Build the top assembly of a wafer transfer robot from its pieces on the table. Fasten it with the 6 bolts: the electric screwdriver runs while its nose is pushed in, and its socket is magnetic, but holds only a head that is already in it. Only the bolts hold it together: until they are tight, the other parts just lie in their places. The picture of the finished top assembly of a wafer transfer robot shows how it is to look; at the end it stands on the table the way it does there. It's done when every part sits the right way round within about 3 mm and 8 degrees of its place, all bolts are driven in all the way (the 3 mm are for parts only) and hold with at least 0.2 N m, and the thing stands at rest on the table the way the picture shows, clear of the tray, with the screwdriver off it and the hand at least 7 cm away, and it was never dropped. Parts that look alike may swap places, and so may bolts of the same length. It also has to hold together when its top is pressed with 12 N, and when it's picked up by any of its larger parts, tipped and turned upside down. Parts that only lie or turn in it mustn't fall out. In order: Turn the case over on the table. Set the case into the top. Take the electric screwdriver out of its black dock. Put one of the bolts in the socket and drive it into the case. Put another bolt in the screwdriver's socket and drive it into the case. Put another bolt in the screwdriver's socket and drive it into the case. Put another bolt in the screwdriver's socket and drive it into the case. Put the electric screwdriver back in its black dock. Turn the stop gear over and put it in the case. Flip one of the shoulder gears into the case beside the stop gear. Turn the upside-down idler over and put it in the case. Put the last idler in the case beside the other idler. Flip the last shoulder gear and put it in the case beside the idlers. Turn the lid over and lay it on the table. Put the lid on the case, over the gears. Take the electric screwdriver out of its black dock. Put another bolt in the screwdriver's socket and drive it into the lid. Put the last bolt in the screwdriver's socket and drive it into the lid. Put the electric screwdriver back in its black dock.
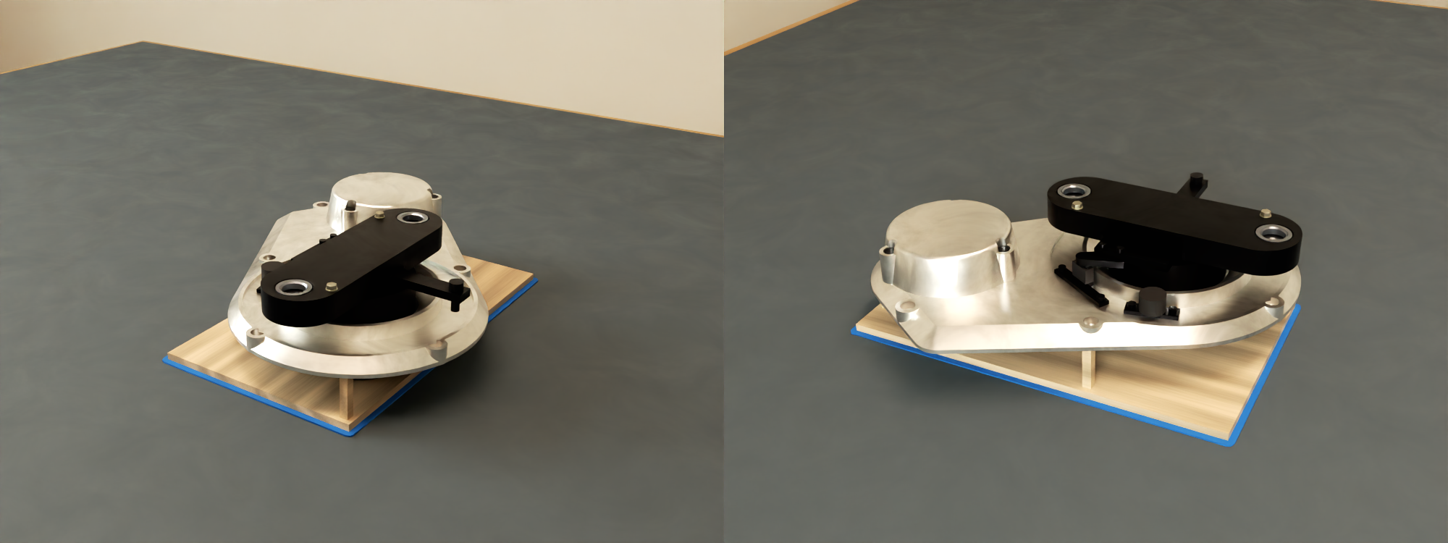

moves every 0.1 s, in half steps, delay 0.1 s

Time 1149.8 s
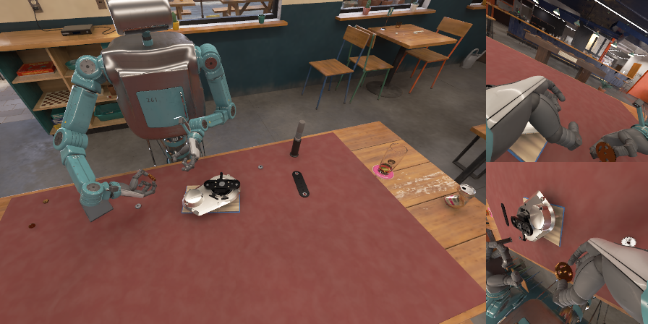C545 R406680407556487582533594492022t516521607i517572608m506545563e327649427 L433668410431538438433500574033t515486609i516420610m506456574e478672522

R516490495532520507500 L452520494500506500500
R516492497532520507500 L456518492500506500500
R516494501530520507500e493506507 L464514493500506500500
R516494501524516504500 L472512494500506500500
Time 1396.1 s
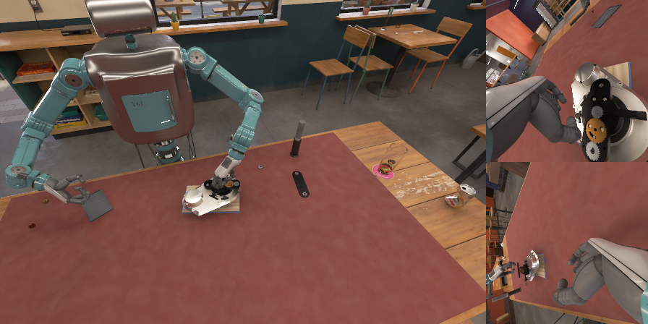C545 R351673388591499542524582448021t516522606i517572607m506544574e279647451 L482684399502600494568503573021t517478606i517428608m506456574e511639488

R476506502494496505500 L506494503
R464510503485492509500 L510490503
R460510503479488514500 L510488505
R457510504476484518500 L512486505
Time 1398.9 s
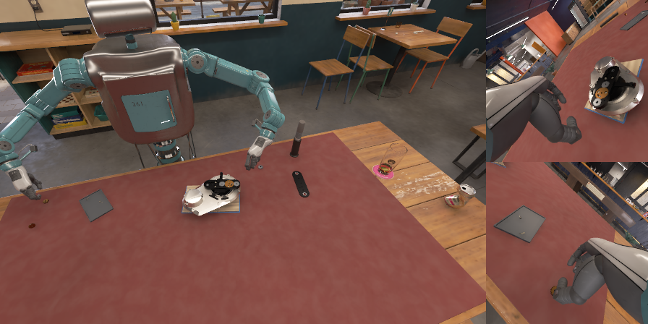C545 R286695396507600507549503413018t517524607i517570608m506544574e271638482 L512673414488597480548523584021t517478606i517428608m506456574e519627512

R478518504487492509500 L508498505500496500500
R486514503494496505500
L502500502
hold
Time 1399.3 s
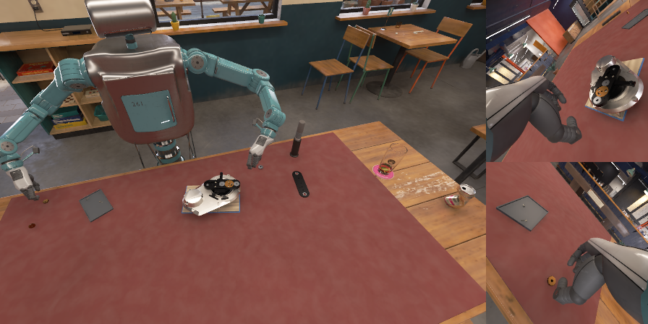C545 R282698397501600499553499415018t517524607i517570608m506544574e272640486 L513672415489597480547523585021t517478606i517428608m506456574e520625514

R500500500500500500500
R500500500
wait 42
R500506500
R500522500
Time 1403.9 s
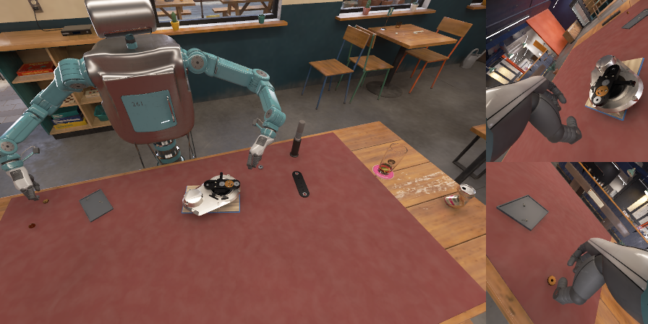C545 R282698397501600499553499415018t517524607i517570608m506544574e272640486 L513673415489597480547523585021t517478606i517428608m506456574e520625514

R498540498
R496550498
R496550500
R500542502498500500500
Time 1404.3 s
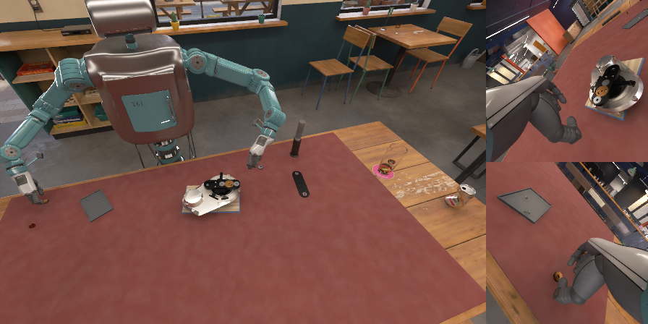C545 R281707396501600499553499415018t517524607i517570608m506544574e274642484 L513673415489597480547523585021t517478606i517428608m506456574e520625514

R502530502
R500514502
hold
hold
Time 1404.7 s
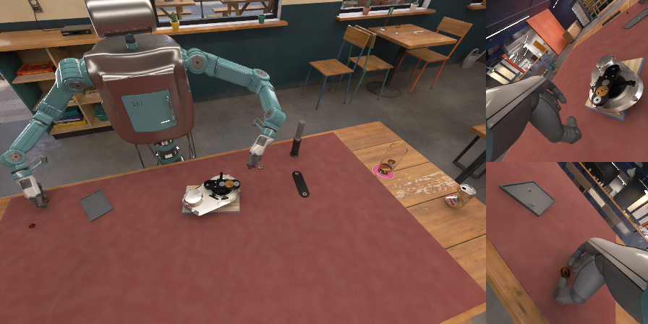C545 R281712397501600498553498415018t517524607i517570608m506544574e276645484 L513673415489597480547523585021t517478606i517428608m506456574e520625514

R500500500
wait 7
R500502500
hold
R500502500t500502499i500498499
R500502500t500504498i501496498m500500498
Rt500506498i501494498m500500497
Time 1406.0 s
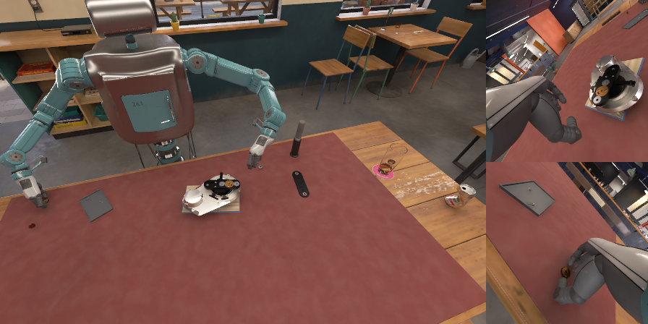C545 R281712397501600498553498415018t517524607i517570608m506544574e276645484 L513673415489597480547523585021t517478606i517428608m506456574e520625514

R500502500t500505499m500500497
Rm500500497
Rt500503500i500498500m500500497
Ri500497500m500500497
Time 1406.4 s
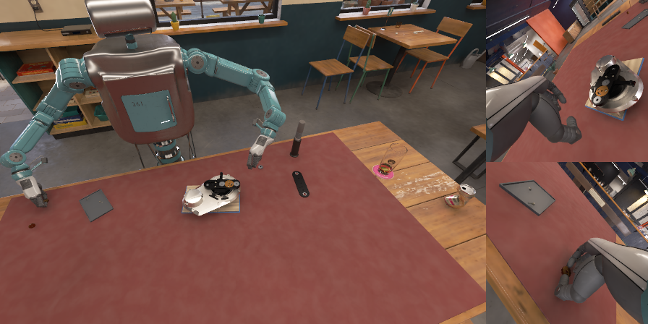C545 R281713397501600498553498415009t517530605i518565606m506544571e276645484 L513673415489597480547523585021t517478606i517428608m506456574e520625514

R500502500t500503500m500500497
Rm500500497
Rt501502500m500500497
Rt500501500i500499500m500500499
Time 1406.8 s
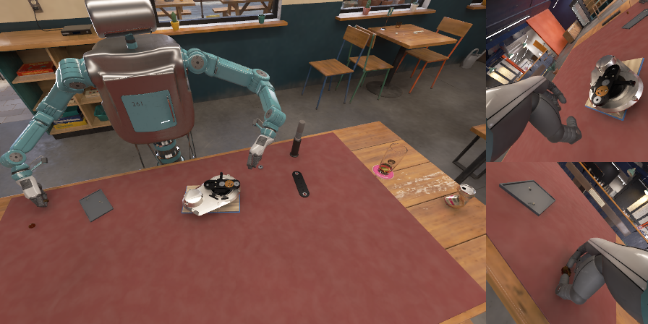C545 R281713397501600498553498415008t517531606i518564607m506544567e276645484 L513673415489597480547523585021t517478606i517428608m506456574e520625514

Rt500499500i500500499m500500502
R500502500t500501500i500499500m500500508
Rt501503500i501497500m500500505
Ri500497500m500500501
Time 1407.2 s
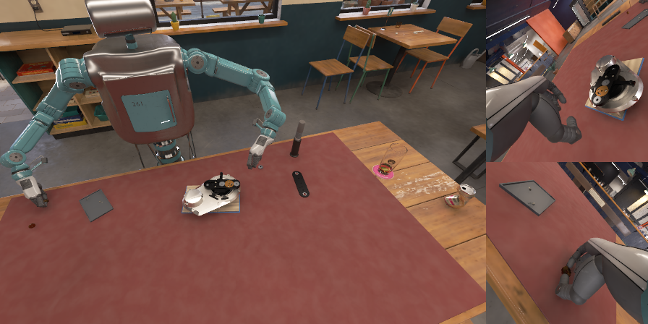C545 R281713397501600498553498415008t517531606i518564606m506543571e276645484 L513673415489597480547523585021t517478606i517428608m506456574e520626514

Rm500500497
Rt500503499
R500502500m500500498
hold
Rm500501499
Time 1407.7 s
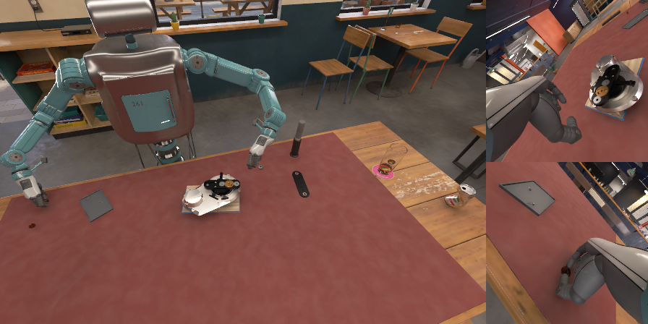C545 R281713397501600498553498415007t517531606i518563607m507544568e276645484 L513673415489597480547523585021t517478606i517428608m506456574e520626514

Rt501504499i501497499m500501498
Rt501505499i501496499m500500497e508508501
Rt501506498i501495498m500500497
Rm500500497
Rm500501498
hold
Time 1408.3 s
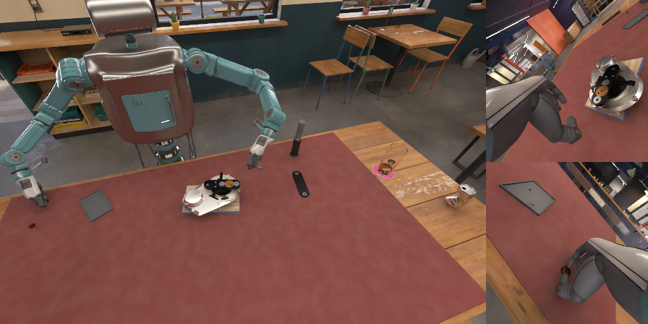C545 R281713397501600498553498415008t518531606i518563607m507544564e277646484 L513673415489597480547523585021t517478606i517428608m506456574e520625514

R502498500m500501499
R502492502m500500499
R500486502
R498482500
R500476500
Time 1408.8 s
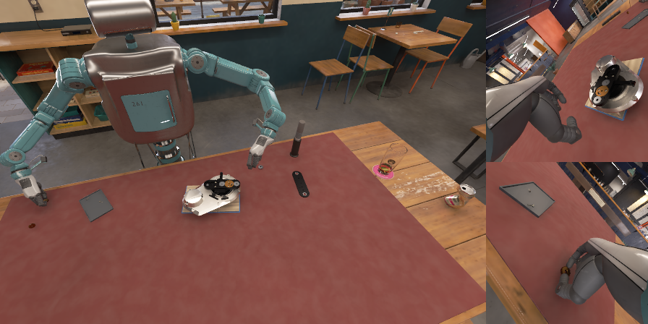C545 R281711397501600498553498415008t518531606i518563607m507545563e277646484 L513673415489597480547523585021t517478606i517428608m506456574e520625514

R500474500
R500482500
hold
hold
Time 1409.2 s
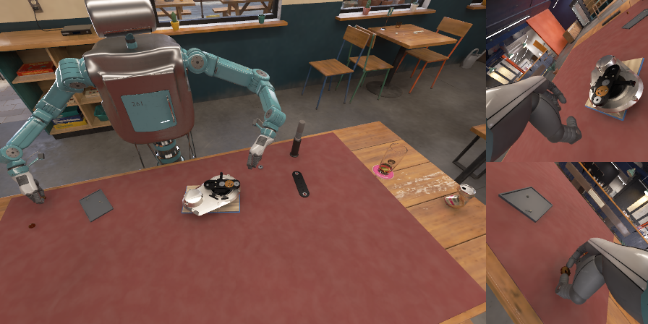C545 R281707397501600498553498415008t518531606i518563607m507545563e276644485 L513673415489597480547523585021t517478606i517428608m506456574e520625514

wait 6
Rt500506497
hold
hold
hold
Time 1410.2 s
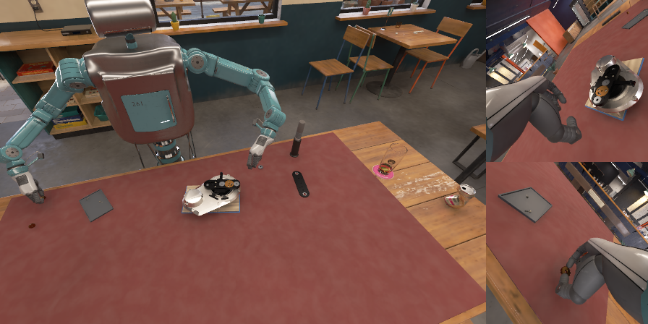C545 R281706397501600498553498415008t517531606i518563607m507545563e275644485 L513673415489597480547523585021t517478606i517428608m506456574e520625514

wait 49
R500498500 L498500500
R508490499504502496500 L490500497500500502500
R518478498509506493500 L476500496
R529472494513510487500 L463500491501502506500
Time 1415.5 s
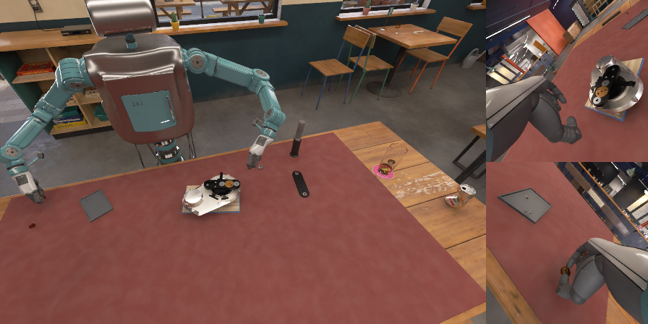C545 R282706397502600499553498415008t517531606i518563607m507545563e275643485 L512673415488597480547523585021t517478606i517428608m506456574e520626514

R537472493518512481500 L455500488501502512500
R543474494522514478500 L445502485503502516500
R547476494524516476500 L435502484502502518500
R549478492524518474500 L429502486502504518500e494520481
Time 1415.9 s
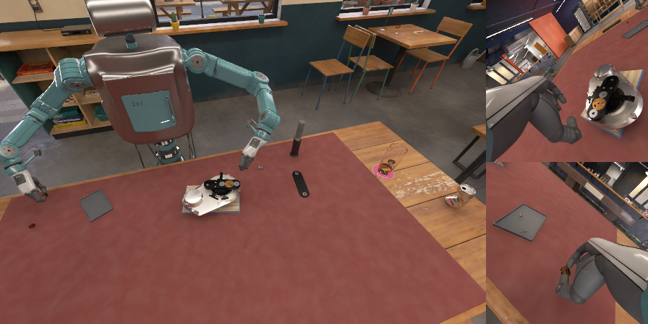C545 R289700396514598511545503411008t517531606i518563607m507545563e273642481 L503673413481596481546526585021t517478606i517428608m506456574e519629511

R549480492524518474500 L427502486502504518500
R551482494524518474500 L429500484502502520500
R555482495524518476500 L429498484502502520500t500499500i500501500
R556484497524518476500 L427498484502504520500
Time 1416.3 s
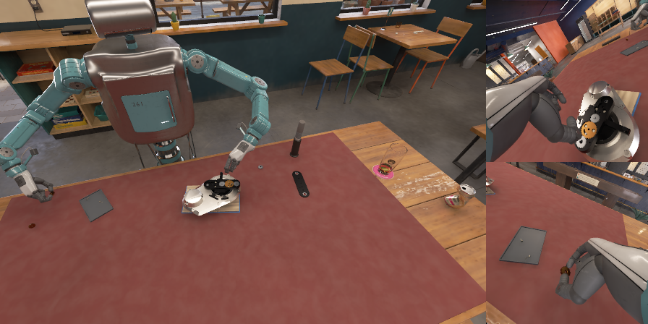C545 R301695395534591525535513407008t517532606i518563607m507545563e272642476 L487673409467593484544530585021t517478606i517428608m506456574e517634508

R557486495522516474500 L427500484504504520500
R555486493522516474500 L427502484504504518500
R553484492524518474500 L429500484502502518500
R551486494524518476500 L429500484502502520500
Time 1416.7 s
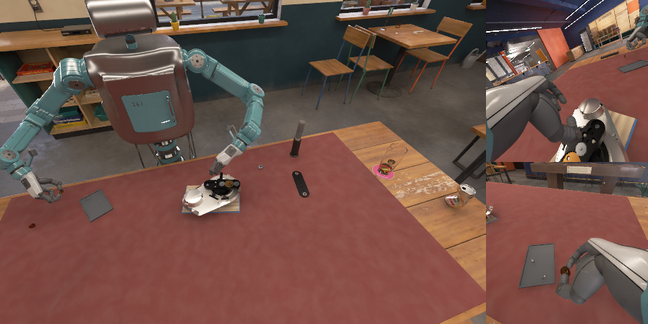C545 R313691395553577535526524406008t517532606i518563607m507545563e274644472 L471673406454588487542534584020t517477606i517429608m506456574e513640502

R552488496524518476500 L429500482502502520500
R554488497524518474500 L427500482502504520500
R554490497524518474500 L427500482502504518500
R554492497524518474500 L429500482502502518500
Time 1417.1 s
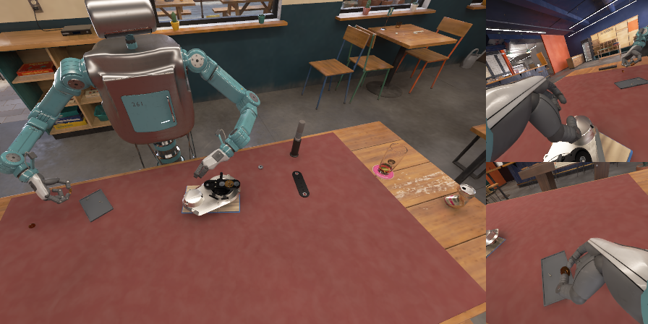C545 R325688394570559539519537409008t517532606i518563607m507545563e276647469 L455672402441580490538538584020t517477606i517429608m506456574e507647496

R555492495522516476500 L431502482502502520500e470524473
R555492495522516476500 L431502484502502520500
R555492495524518476500 L427504484502504520500t500499500i500501500
R556490497524518474500 L425506486502504518500i500502499m500500499
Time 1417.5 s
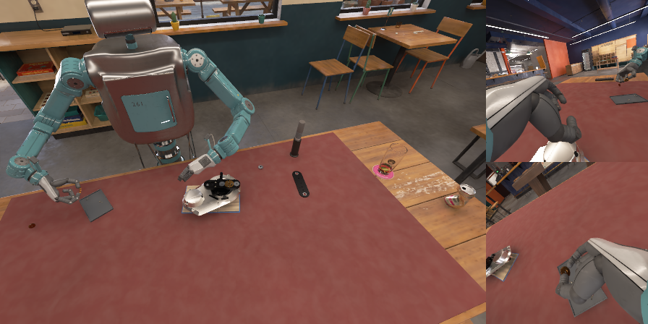C545 R338685393584539538516549414008t517532606i518563607m507545563e280651467 L440672399430571493534542584020t517477606i517429608m506456574e501652490

R556490497524518474500 L427504484504502518500i500501500m499500500
R556492497524518476500 L427502484504502520500
R556494499524518476500 L427502484502502520500
R556494499524518476500 L427504486502502518500
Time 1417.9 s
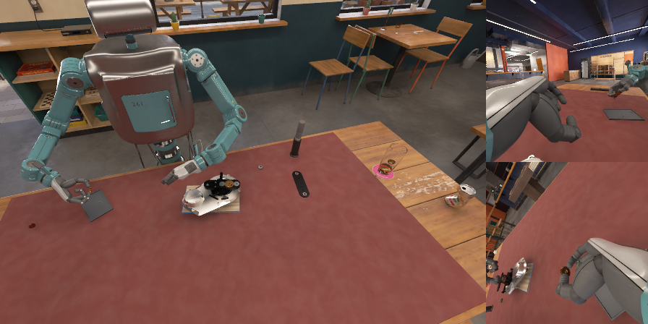C545 R350682392594516531515561423008t517532606i518563607m507545563e285656467 L424673395421561496530544585018t517476606i517430608m506456574e491658485

R558494499524518476500 L427504486502502518500m501500500
R558494499524518476500 L427504486502502518500
R558492501522518474500 L427504486502502520500
R558492501522518474500 L429504488502504518500
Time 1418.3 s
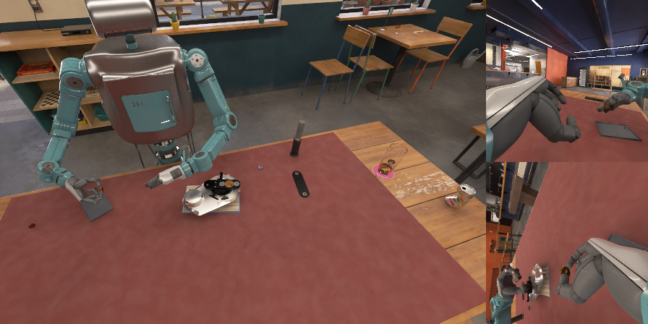C545 R363680391598494520518572433008t517532606i518563607m507545563e292661469 L408673392413549499525546585018t517476606i517430608m506456574e479663480

R560492501524518476500 L430506492502504518500
R556492503524516478500 L438508493503502516500
R550492502520514480500 L447510491503500514500
R540494501515512483500 L458508492501500510500
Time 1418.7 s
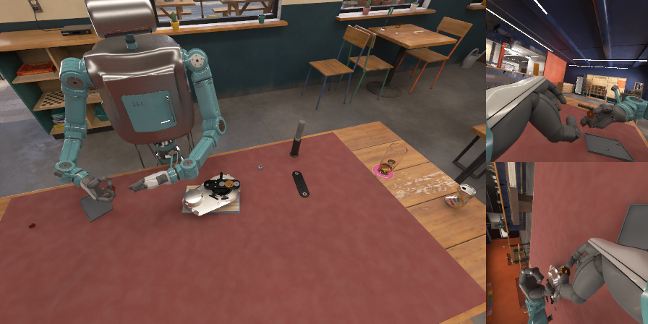C545 R375678391597475505523579443008t517532606i518563607m507545563e300666473 L393674390407537502521548585018t517476606i517430608m507456574e465666476

R530496501513510487500 L468504495501500506500
R516498499 L482502496502500504500
R506498501502502498500t500505498
hold
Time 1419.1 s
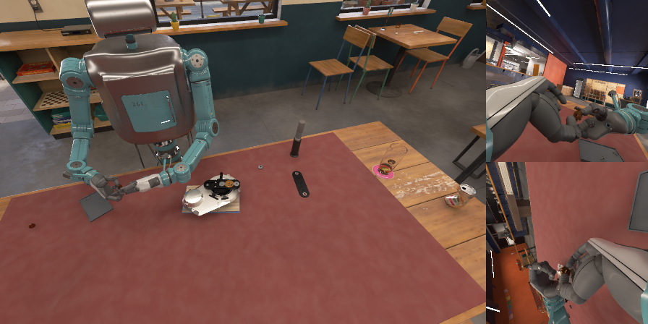C545 R381676391594466495527582449008t517532606i518563607m507545563e305668475 L386675389405531503518548586018t517476606i517430608m507456574e458667475

R500500500
hold
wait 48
Rt501505498
hold
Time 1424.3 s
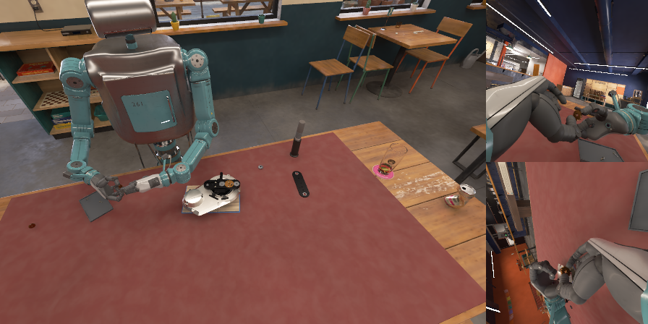C545 R381676391594466495527582449008t517532606i518563607m507545563e305668475 L386675389405531503518548586018t517476606i517430608m507456574e458667475

hold
hold
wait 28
L494502501500498500500
L480508504498492502500
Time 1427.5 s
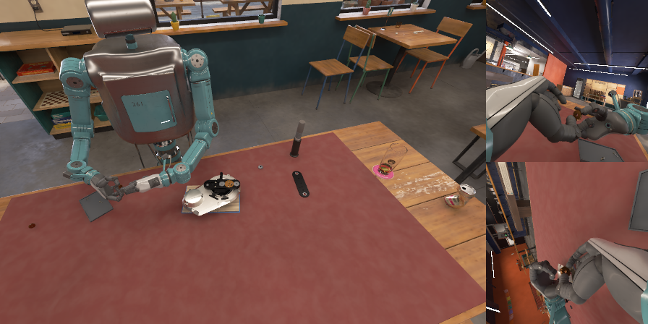C545 R381676391594466495527582449008t517532606i518563607m507545563e305668475 L386675389405531503518548586018t517476606i517430608m507456574e458667475

L469514505496490504500
L468512503498492504500
L474510502
L488504499500498500500
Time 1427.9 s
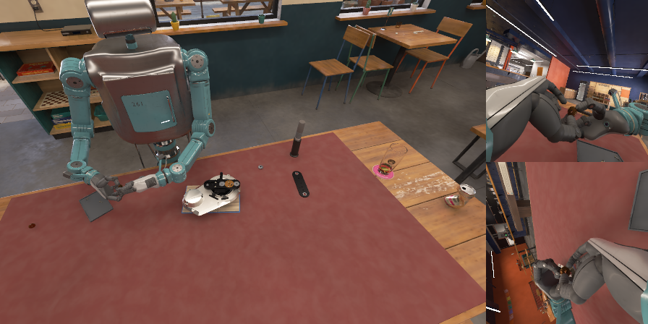C545 R381676391594466495527582449008t517532606i518563607m507545563e305668475 L381677390404529497513550586018t517476606i517430608m507456574e452669477

L496502500e502498498
L500500500
hold
hold
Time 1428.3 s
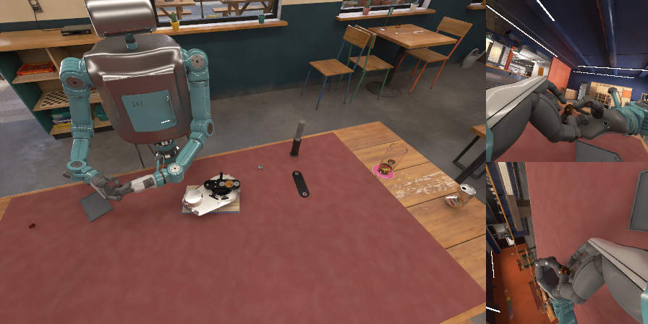C545 R381676391594466495527582449008t517532606i518563607m507545563e305668475 L379678389404529496512550586018t517476606i517430608m507456574e452668477

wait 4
Li500501500
Lt500497500i500503499m500500498
Lm500500497
Lt500497499i500503499m500500497
Lm500500497
Lt500498500m500500497
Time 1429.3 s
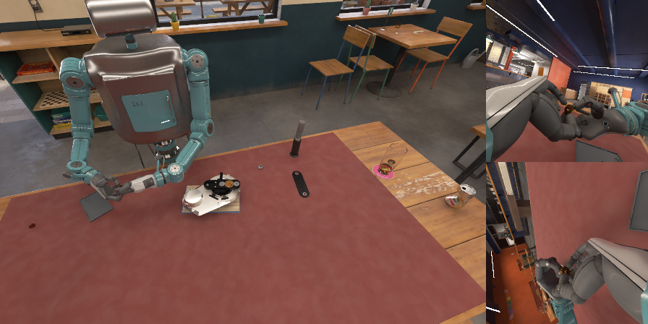C545 R381676391594466495527582449008t517532606i518563607m507545563e306668475 L379678389404529496512550586014t517473606i517433607m507456571e452668477

Li500501500m500500497
Lt500498500i500502500m500500497
hold
Lt500498500i500502500
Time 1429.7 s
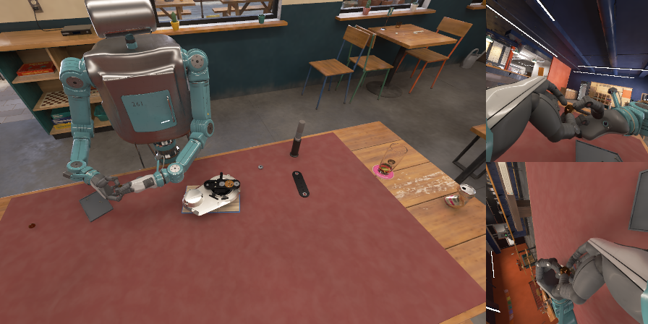C545 R381676391594466495527582449008t517532606i518563607m507545563e306668475 L379678389404529496512550586011t517471606i518435607m507456568e452668477

Li500502500
hold
Lt500498500i500502500
hold
Lt501498499
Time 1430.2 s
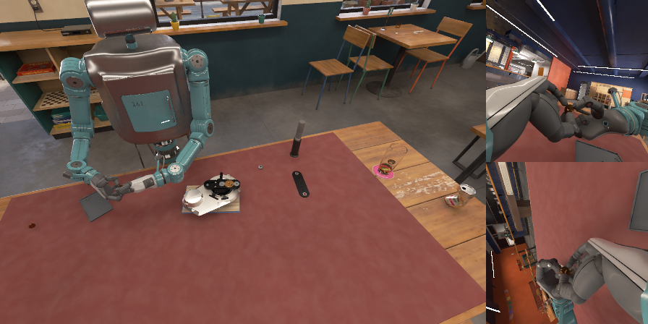C545 R381676391594466495527582449008t517532606i518563607m507545563e305668475 L379678389404529496512550586008t517470606i518437607m507456567e452668477

Lt501498499i500502499
hold
hold
Rt500506497 Lt500498499
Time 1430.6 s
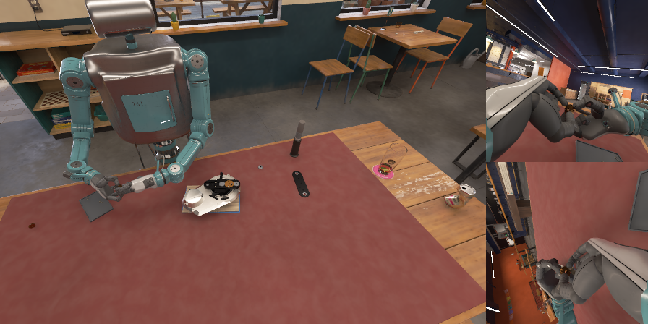C545 R381676391594466495527582449008t518532606i518563607m507545563e305668475 L379678389404529496512550586008t518469606i518437607m507456567e452668477

hold
hold
hold
hold
hold
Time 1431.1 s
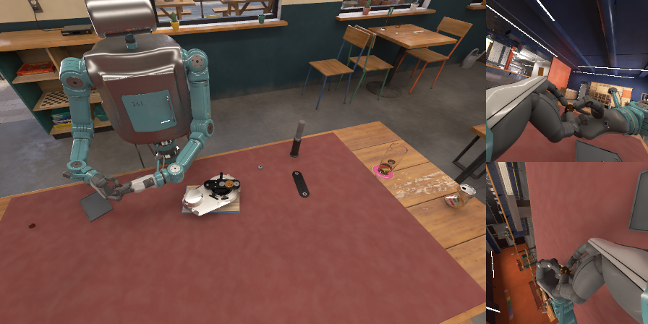C545 R381676391594466495527582449008t518532606i518563607m507545563e305668475 L379678389404529496512550586008t517469606i518437607m507456567e452668477

hold
hold
hold
hold
hold
Li500503499
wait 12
Rt499505498
hold
hold
hold
hold
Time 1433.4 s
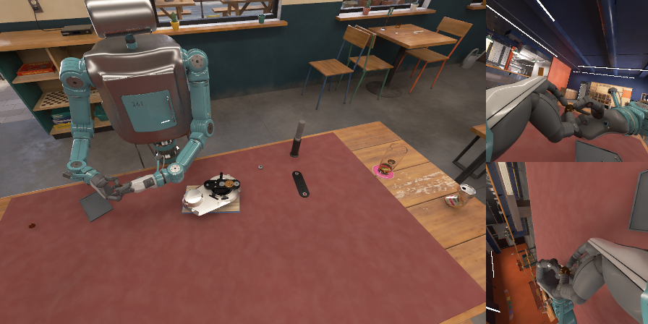C545 R381676391594466495527582449007t517532606i518563607m507545563e305668475 L379678389404529496512550586008t517469606i518437607m507456567e452668477

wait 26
Rt501505497
hold
Rt501505498
hold
hold
